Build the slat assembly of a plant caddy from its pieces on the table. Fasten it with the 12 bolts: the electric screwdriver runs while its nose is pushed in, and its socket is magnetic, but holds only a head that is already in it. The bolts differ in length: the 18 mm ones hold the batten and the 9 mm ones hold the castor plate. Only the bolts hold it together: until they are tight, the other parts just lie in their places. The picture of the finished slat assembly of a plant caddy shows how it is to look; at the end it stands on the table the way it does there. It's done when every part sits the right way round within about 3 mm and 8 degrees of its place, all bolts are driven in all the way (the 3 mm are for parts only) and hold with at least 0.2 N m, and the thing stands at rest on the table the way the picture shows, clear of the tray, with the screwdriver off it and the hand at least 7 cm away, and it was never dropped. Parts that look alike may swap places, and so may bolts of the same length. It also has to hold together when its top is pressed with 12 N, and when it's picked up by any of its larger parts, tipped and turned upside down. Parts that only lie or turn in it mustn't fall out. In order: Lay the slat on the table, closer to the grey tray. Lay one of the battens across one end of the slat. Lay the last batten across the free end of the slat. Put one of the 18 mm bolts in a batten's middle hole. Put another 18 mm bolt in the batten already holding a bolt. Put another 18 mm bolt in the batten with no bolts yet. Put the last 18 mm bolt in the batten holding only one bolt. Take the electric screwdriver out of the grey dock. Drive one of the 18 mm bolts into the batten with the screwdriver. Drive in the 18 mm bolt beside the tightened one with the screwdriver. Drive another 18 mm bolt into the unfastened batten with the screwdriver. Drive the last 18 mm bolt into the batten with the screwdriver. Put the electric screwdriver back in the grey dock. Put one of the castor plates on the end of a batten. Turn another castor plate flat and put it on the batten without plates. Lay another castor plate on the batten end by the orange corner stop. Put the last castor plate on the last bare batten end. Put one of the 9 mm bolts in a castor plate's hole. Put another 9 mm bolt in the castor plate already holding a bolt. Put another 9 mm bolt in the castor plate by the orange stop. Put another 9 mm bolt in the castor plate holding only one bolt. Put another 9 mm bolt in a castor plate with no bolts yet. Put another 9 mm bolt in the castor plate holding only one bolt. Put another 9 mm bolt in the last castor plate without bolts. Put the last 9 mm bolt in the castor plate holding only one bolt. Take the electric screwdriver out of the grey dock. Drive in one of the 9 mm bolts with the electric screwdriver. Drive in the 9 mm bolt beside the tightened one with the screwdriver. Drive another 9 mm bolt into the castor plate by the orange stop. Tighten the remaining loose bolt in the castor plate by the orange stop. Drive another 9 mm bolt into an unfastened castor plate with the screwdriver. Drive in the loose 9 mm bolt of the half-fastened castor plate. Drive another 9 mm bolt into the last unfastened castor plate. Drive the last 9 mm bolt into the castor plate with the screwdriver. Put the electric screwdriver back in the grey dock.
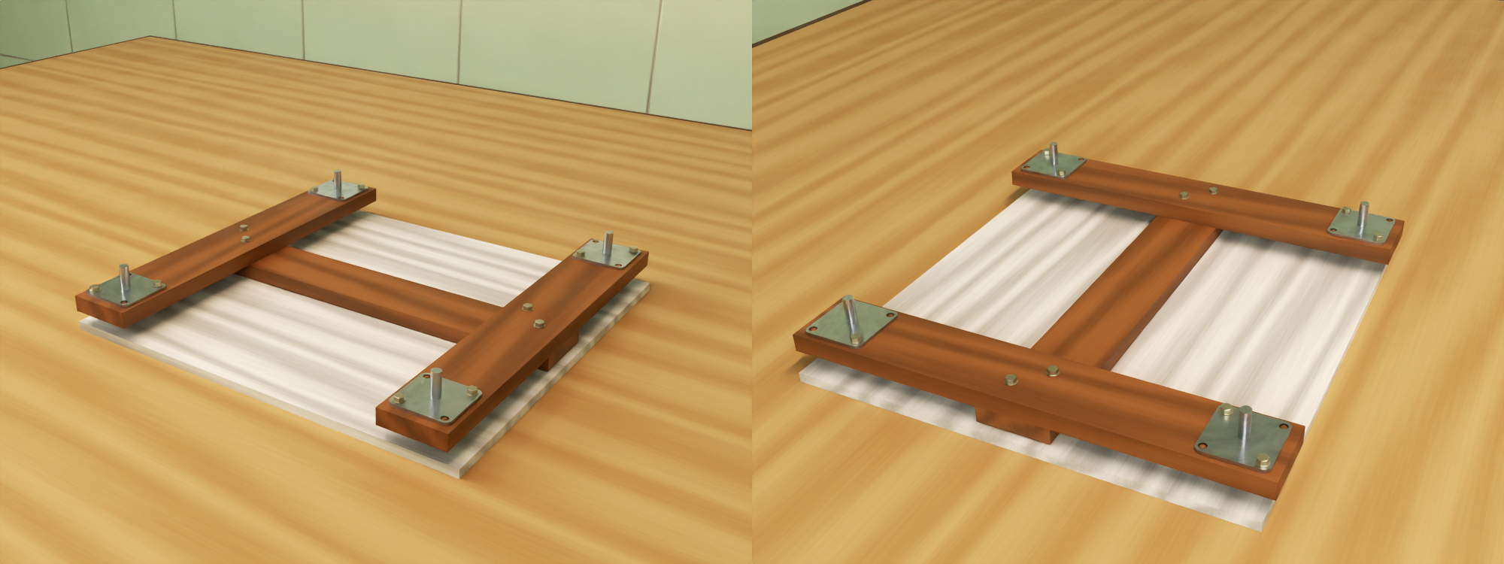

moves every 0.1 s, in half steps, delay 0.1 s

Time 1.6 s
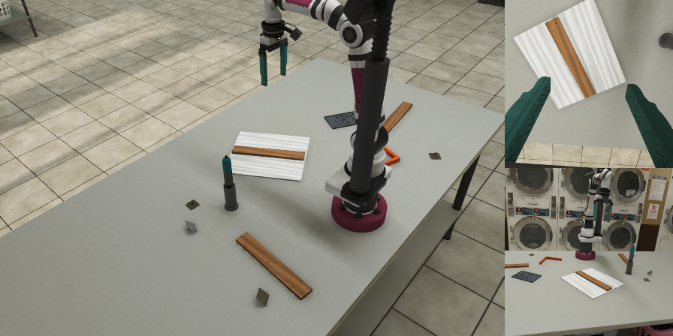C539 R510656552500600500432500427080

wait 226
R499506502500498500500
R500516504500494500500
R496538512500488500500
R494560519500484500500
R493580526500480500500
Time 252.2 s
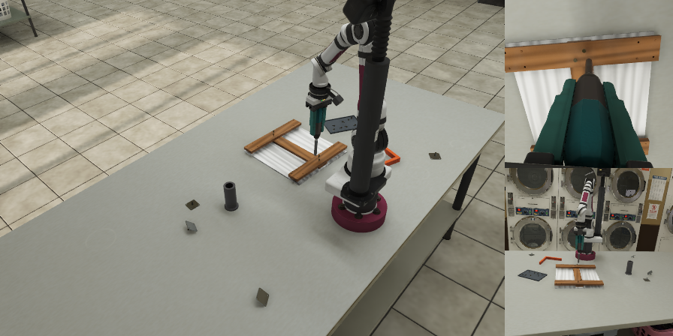C539 R547709554499600500415500447027

hold
hold
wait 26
R501500498
R504504497
R507508492
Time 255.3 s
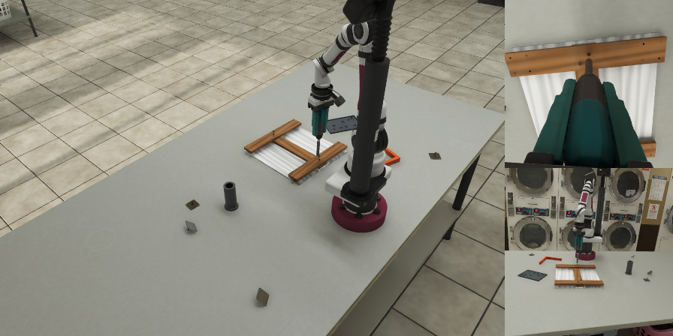C539 R548710554500600501414500448027

R506512489
R504512493
R505510496
R503506499
R500504500
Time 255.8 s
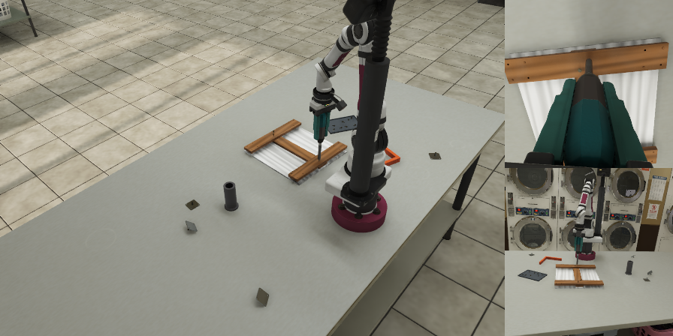C539 R550713552499600501414500448027

R500506500
R500506500
R500504500
R500506500
R502508501
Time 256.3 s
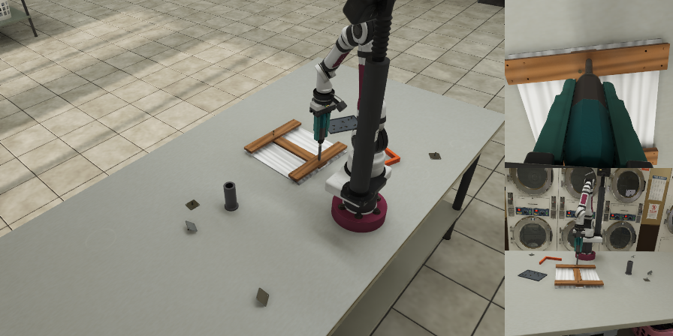C539 R550714552500600501414500448027

R502508501
R502508501
R500508500
hold
hold
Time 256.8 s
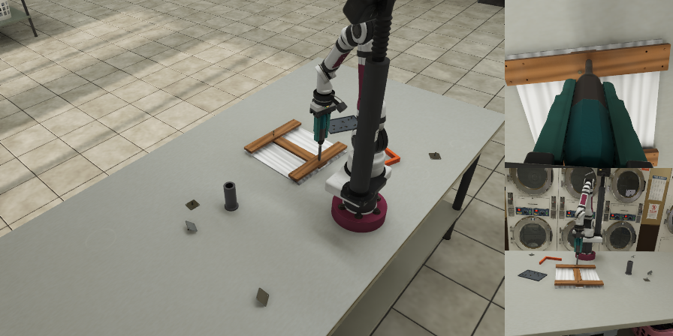C539 R550715552499600500414500448027

hold
hold
R502508501
hold
hold
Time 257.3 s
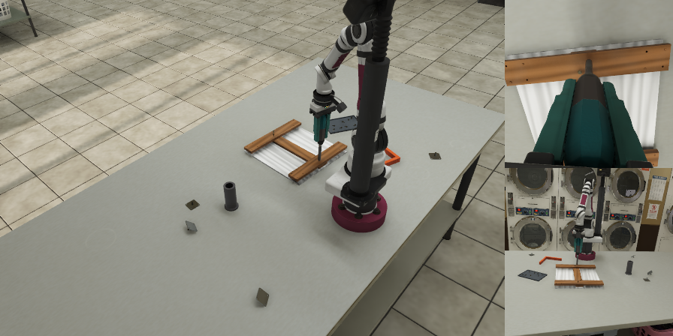C539 R550715552499600500414500448027

hold
hold
hold
hold
hold
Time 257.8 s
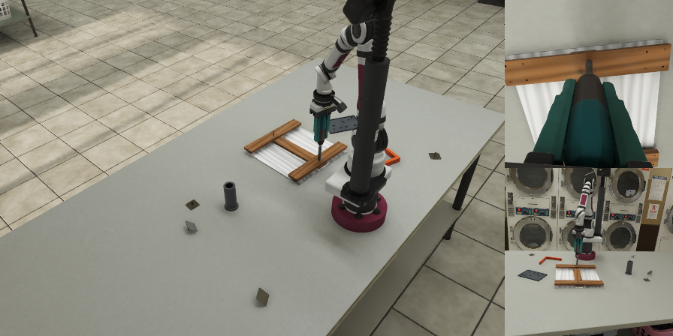C539 R550715552499600500414499448027

hold
R502508501
R500508500
hold
hold
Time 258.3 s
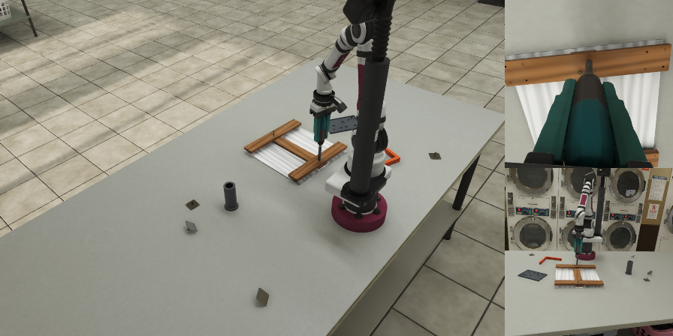C539 R550715552499600500414500448027

hold
hold
R500508500
hold
hold
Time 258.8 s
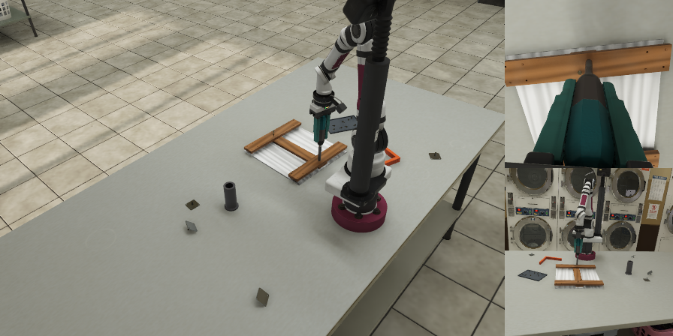C539 R550715552500600500414500448027

hold
hold
hold
hold
hold
